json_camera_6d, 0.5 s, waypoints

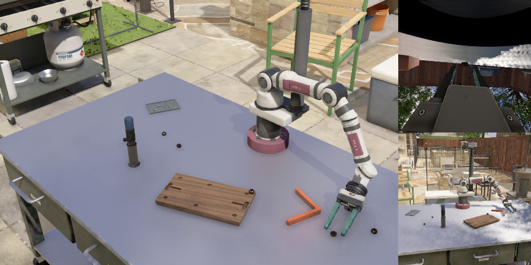R 432 305 1561, -55 71 -44, 80 29 -52, 44. Camera 1114, -3 -85 -52
{"arm": {"position": [0.432, 0.305, 1.561], "rotation": [0.242, 0.643, 0.727, 0.801, 0.291, -0.524], "gripper": 0.044}}

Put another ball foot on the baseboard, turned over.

{"arm": {"position": [0.431, 0.317, 1.567], "rotation": [0.242, 0.643, 0.727, 0.801, 0.291, -0.523], "gripper": 0.044}}
